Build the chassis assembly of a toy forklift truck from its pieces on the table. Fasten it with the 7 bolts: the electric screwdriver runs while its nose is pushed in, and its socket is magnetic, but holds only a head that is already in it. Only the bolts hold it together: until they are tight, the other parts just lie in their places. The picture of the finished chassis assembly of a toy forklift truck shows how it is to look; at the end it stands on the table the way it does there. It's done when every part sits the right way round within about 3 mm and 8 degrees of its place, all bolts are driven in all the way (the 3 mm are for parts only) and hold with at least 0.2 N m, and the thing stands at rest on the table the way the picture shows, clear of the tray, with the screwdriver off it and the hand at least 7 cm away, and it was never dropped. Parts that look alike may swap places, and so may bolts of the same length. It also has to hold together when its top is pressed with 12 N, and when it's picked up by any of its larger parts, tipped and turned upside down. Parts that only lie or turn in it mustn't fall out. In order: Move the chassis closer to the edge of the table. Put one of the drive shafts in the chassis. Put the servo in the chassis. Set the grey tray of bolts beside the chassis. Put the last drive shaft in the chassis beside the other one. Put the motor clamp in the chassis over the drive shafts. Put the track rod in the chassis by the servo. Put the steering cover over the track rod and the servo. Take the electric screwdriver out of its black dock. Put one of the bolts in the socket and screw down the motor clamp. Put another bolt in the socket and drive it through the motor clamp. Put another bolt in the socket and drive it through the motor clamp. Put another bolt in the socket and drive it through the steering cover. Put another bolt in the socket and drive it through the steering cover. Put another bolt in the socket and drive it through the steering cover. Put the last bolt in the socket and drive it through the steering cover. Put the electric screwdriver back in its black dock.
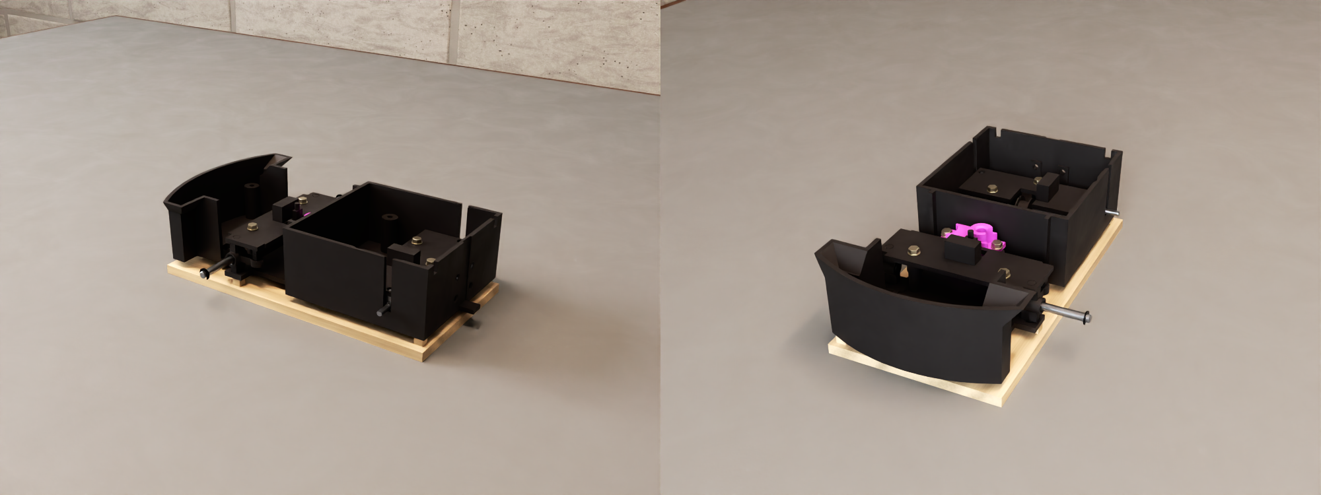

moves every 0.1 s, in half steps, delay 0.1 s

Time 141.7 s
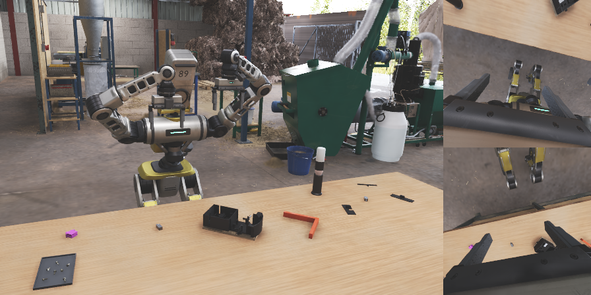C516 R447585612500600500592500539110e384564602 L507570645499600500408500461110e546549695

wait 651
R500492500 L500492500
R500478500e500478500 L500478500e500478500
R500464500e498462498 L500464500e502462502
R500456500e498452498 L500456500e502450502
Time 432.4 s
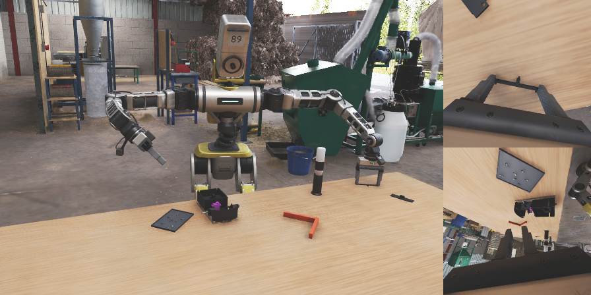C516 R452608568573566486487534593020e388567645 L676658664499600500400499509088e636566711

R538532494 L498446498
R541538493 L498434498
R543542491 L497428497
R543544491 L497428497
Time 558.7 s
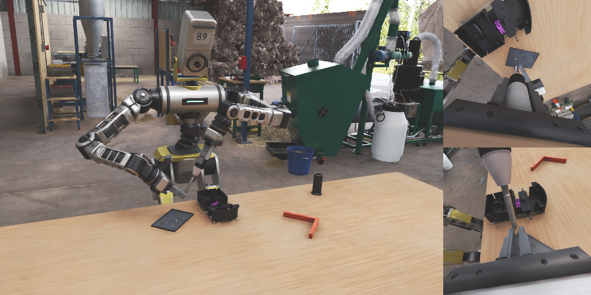C516 R469639570573562528538498407009e373602601 L484608576456588484473470408036e561574632

L518478525504500489500
L517496539508500480500
L514506546511500473500
R500500502500500500491 L512510548512500471500
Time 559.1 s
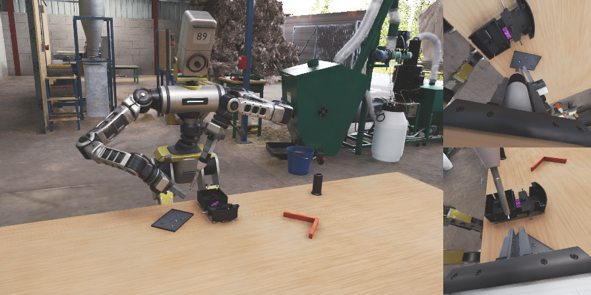C516 R469639570573562528538498407009e373602601 L488605584469594488470478407036e562569632

R507500505500494500500 L512512548512500471500
R518500508500488500500 L514512548510500471500
R529500512500482502500 L514510546511500473500
R536500515502478502500 L511508541510500478500
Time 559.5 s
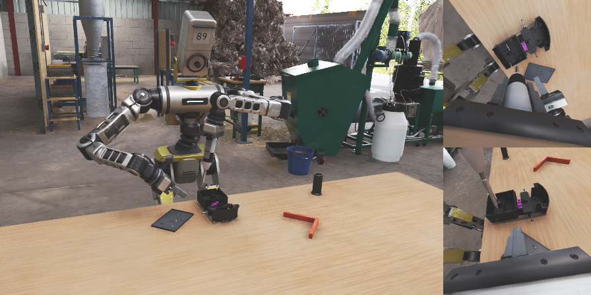C516 R472639572570563534545498411000e378604599 L491608594490599496467493406036e559564629

R538500514502476502500 L508506529506500482500
R538500516502476500500 L504502520506500489500
R538500516502476500500 L502500510
R538500516504476499500
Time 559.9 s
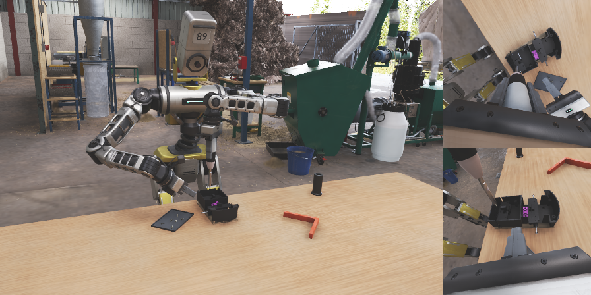C516 R481639575562562548561500421000e389606593 L492609599499600501467500406036e557563628

R538498516503476497500 L500498500500500500500
R538500514503478497500
R534502513503480497500
R530506514505482497500
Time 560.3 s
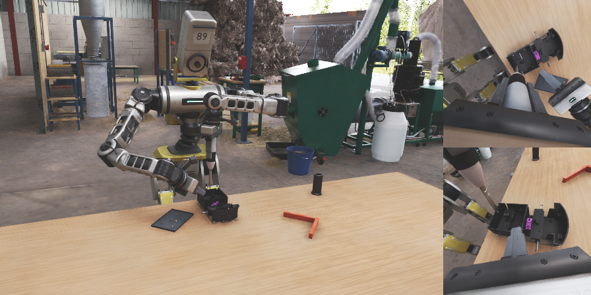C516 R488639578555560558572500431000e402606590 L492609599500600501467500406036e557563628

R522512510503486497500
R513516505502492498500
R505510503
R500504502
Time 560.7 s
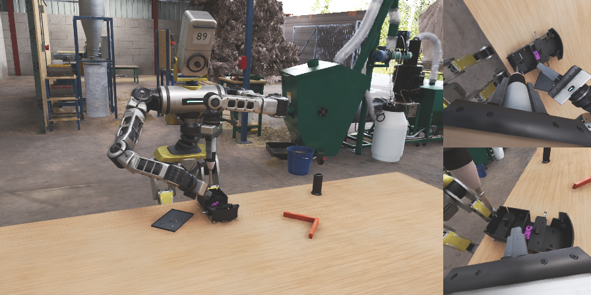C516 R492641580551557565578501438000e408607590 L492609599500600501467500406036e557563628

hold
hold
hold
hold
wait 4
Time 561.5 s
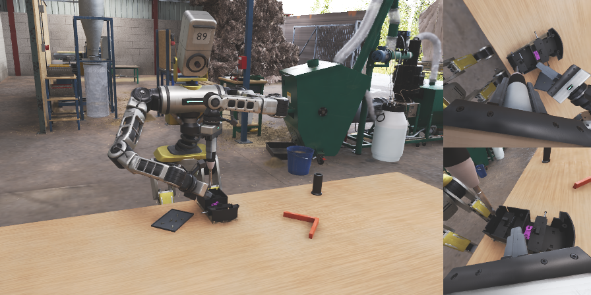C516 R492642580551557564578500438000e407607590 L492609599499600501467500406036e557563628

hold
hold
hold
hold
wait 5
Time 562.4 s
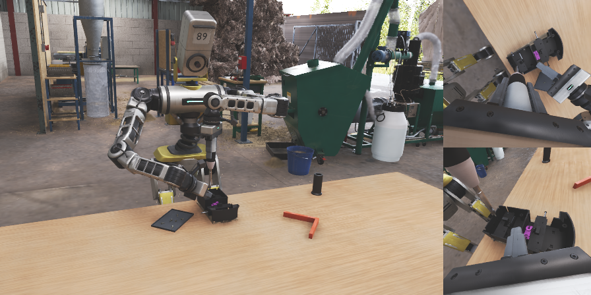C516 R492642580551557564578500438000e407607590 L492609599499600501467500406036e557563628

hold
hold
hold
hold
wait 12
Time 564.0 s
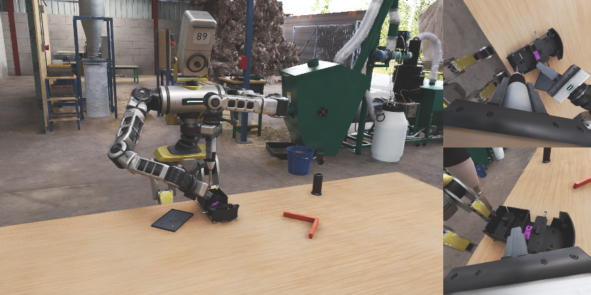C516 R492642580551557564578500438000e407607590 L492609599499600501467500406036e557563628

hold
hold
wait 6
L500500500
R500506500 L500510500
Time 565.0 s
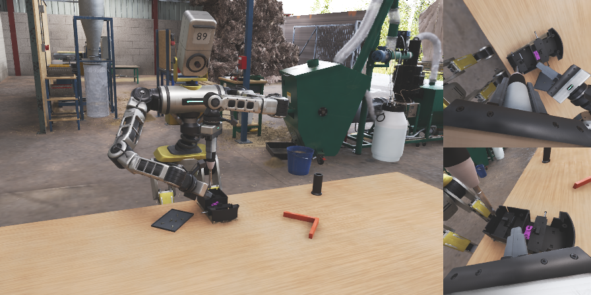C516 R492642580551557564578500438000e407607590 L492609599499600501467500406036e557563628

R500510500 L500522500
R500508500 L502526500
L502524500
L500520500
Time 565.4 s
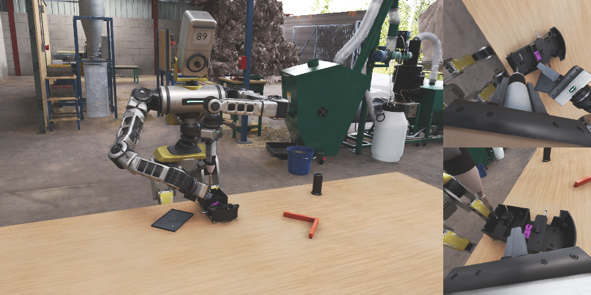C516 R492643580551557564578500438000e408607590 L492614599500600501467500406036e558566628

L498516500
L500508500
L500504500
L500502500
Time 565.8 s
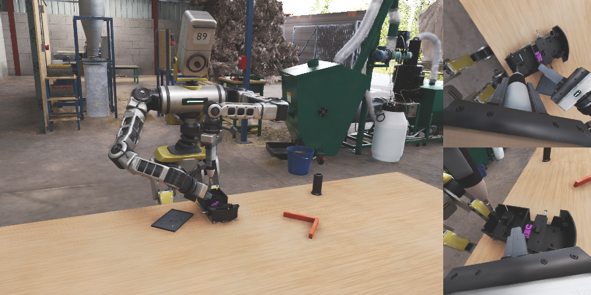C516 R492643580551557564578500438000e408607590 L492617599499600501467500406036e558567628

L500502500
hold
L500500502
hold
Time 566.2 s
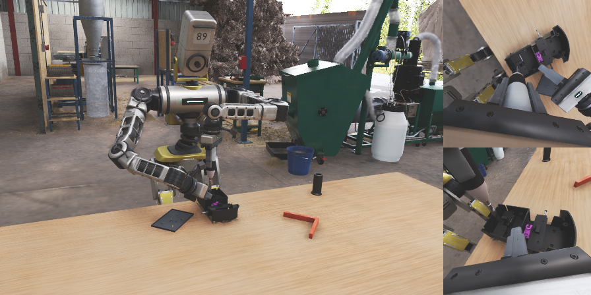C516 R492643580551557564578500438000e408607590 L492618599499600501467500406036e558568628

L500498500
Le498508498
Re500494498
hold
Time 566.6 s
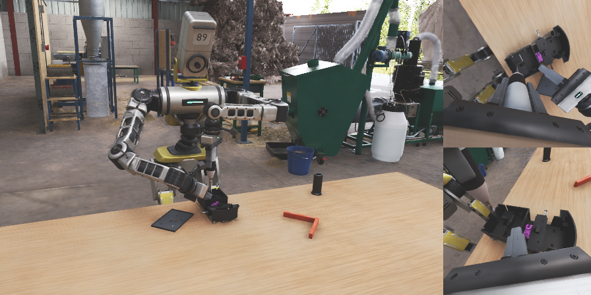C516 R492643580551557565578501438000e407607590 L492618599500600501467501406036e558568628

hold
hold
hold
hold
hold
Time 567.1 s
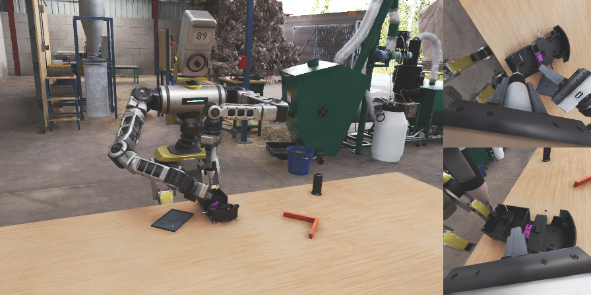C516 R492643580551557564578500438000e408607590 L492618599499600501467500406036e558568628

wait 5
R500502500 L500500500
R500506500 L500504500
R500510500 L500510500
R500510502 L500512500
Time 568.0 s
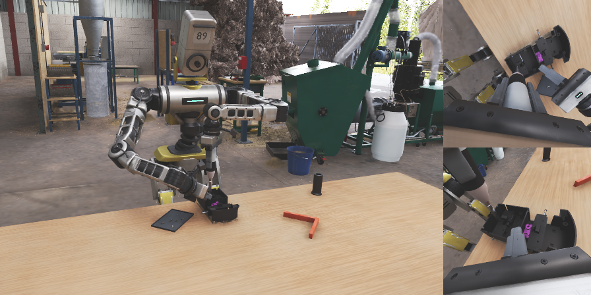C516 R492643580551557564578500438000e408607590 L492619599500600500467500406036e558568628

R498512502 L500514500
R498514500
hold
R498516500 L500510500
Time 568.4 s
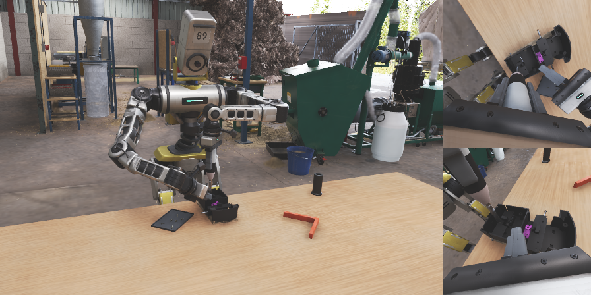C516 R492643580552556565578499438000e408607590 L492620599500600500467500406036e558569629

hold
R498516500498500502500 L500510500
L500512500
R496516501
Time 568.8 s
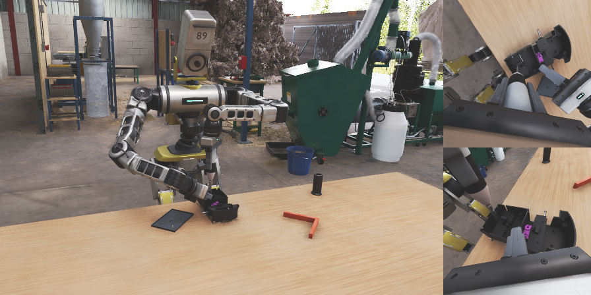C516 R492643580552556565578499438000e408607590 L492620599500600500467500406036e558569628

hold
L500510500
hold
L500510500
